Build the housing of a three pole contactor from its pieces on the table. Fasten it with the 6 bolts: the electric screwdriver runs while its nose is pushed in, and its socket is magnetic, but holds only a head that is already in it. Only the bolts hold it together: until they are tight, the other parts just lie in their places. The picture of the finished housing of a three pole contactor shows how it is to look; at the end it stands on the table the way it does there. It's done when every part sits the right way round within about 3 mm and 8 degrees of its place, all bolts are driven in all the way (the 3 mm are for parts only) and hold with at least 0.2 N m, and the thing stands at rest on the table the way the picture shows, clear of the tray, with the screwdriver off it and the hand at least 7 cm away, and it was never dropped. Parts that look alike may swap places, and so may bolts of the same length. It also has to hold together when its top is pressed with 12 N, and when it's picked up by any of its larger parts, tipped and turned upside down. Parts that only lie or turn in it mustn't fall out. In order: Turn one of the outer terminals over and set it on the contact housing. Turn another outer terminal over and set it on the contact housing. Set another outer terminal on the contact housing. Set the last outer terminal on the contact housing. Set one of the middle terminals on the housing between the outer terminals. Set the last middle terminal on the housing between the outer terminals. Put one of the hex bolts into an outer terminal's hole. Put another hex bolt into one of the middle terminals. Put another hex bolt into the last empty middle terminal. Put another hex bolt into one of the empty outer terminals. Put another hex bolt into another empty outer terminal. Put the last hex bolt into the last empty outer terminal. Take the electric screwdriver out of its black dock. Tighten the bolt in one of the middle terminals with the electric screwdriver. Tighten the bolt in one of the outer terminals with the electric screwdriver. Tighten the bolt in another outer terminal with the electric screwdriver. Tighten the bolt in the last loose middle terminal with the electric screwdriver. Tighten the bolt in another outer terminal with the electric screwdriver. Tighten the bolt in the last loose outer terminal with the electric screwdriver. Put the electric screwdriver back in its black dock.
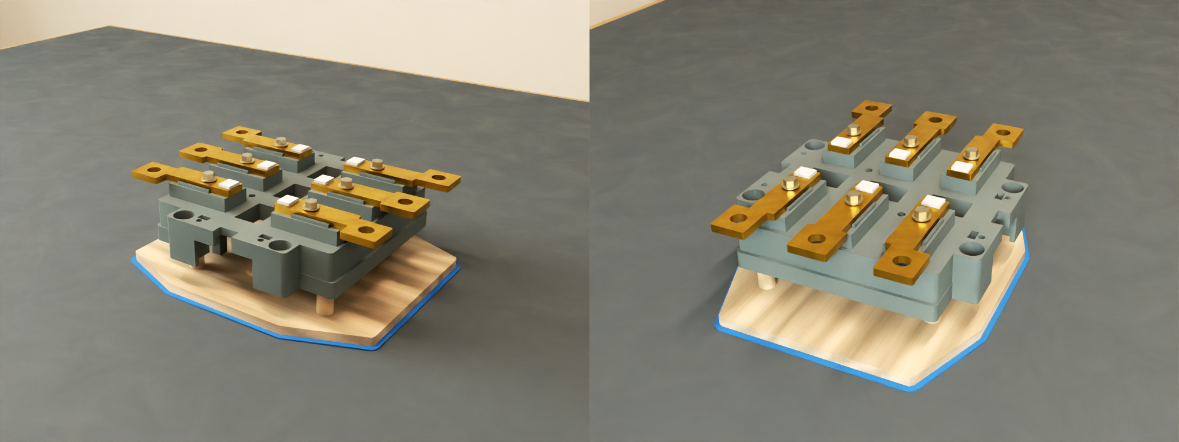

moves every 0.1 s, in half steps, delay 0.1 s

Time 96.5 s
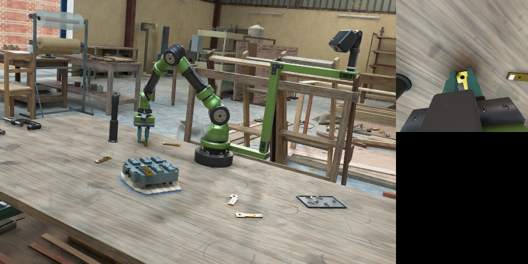C514 R447633720500600500597500526023e479522672

R500476498
R495468490500490500500
R487466479500478500500
R482476471500470500500
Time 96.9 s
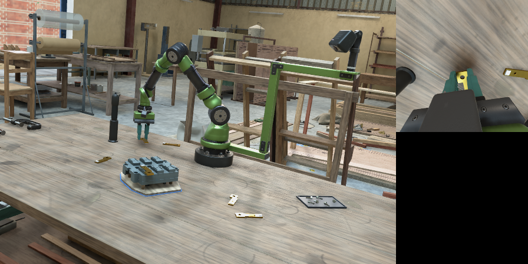C514 R446628718500600501595500531023e481520671

R480490467500466500500
R482498467498464500500
R482500467498464500500
R480502467500464500500
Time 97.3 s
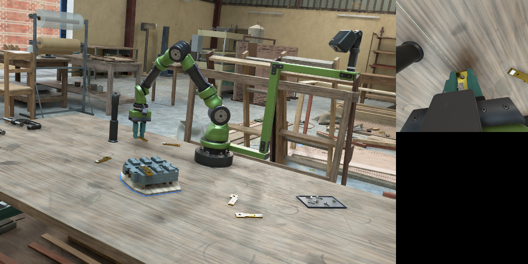C514 R442625711500600500584500555023e484518669

R480502467500462500500
R480500467500464500500
R480500467500464500500
R480502467500464500500
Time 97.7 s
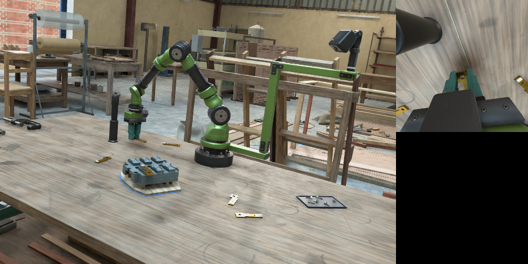C514 R437626703500600500562500578023e484517667

R480502467500464500500
R480502465500464500500
R478500465500464500500
R480500467500464500500
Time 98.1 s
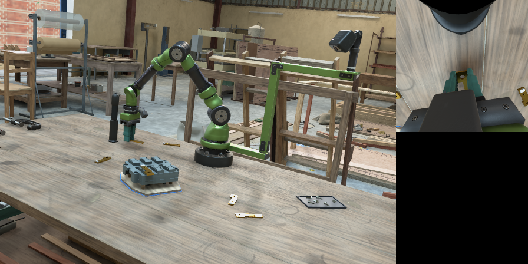C514 R433626696500600500542500591023e484518666

R480500467498464500500
R478500467500464500500
R480500467500464500500
R480500465500464500500
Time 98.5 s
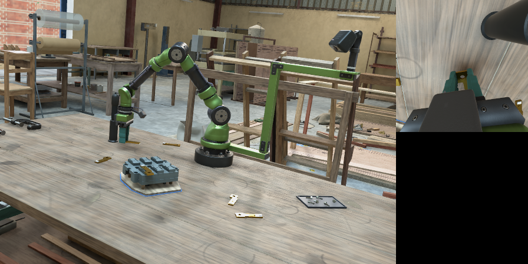C514 R428626688500600500515500599023e483519665

R480500467500464500500
R480500467500464500500
R482500467500464500500
R480498467500464500500
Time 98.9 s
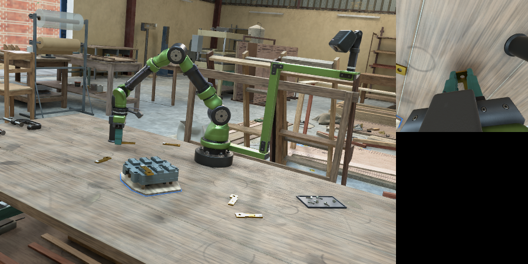C514 R423626680500600500483500599023e482520664

R480498467500464500500
R480504469500466502500
R484512471498470500500
R489518479500478500500
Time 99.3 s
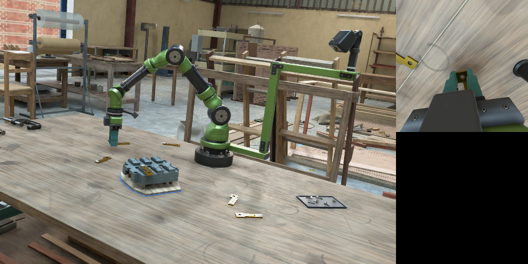C514 R419627673500600500459500591023e480522663

R494522492500490500500
R498518496500496500500
hold
hold
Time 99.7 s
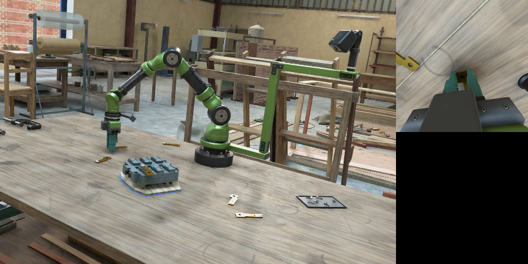C514 R418631672500600500454500589023e478524663

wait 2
R500500500
R500504502
R500508502
R500510500
R500510500
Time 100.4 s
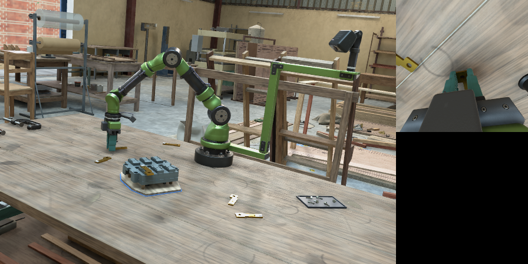C514 R418632672499600500454500589023e477524663

R500510500
R500508502
R500500500
hold
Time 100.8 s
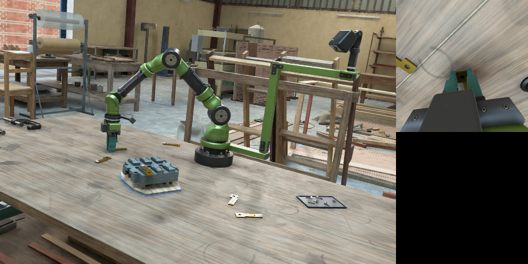C514 R418633672500600500454500589023e477525663

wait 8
R500500500500500500515
R500500500500500500511
hold
hold
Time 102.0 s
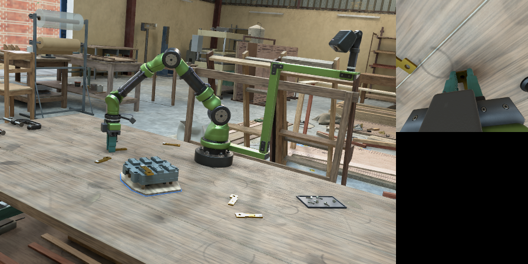C514 R418633672499600500454500589029e477525663

R500496500
R500486500
R502478500502496498503
R504476500504486492500
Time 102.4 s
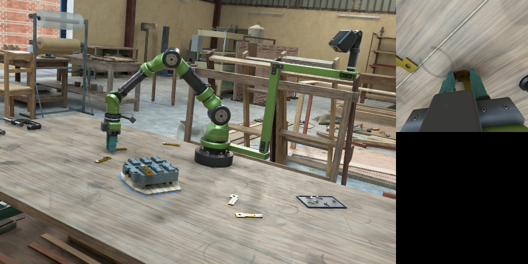C514 R418632672500600500454500589034e477524663

R506480500507478488508
R508486502509474484500
R510488503511472483512
R510490505513470485500
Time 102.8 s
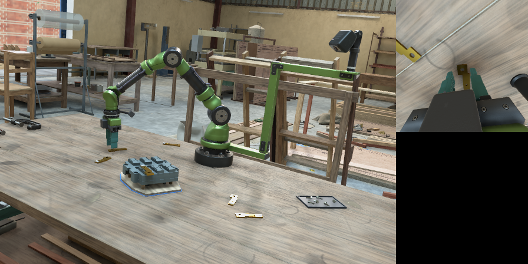C514 R420627672509599507439500580046e477524661

R508494504513470485504
R508494504513470485500
R508494506515470487505
R508494506517470489500
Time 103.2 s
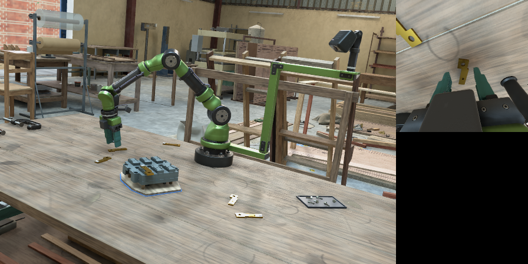C514 R422625673517597520423500564055e476526658

R508496504517472489504
R506496506517472489500
R504494506517470489505
R504494504519470491500
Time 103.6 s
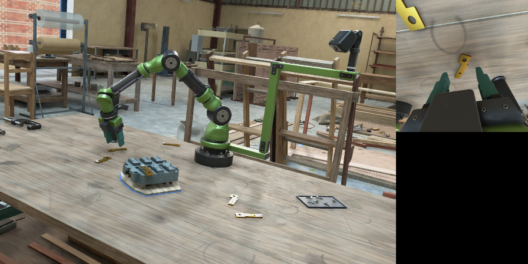C514 R423624674519592534412500547059e476527654

R506494504518470493504
R504494504518470493500
R502494506520470495504
R502494506520470495500
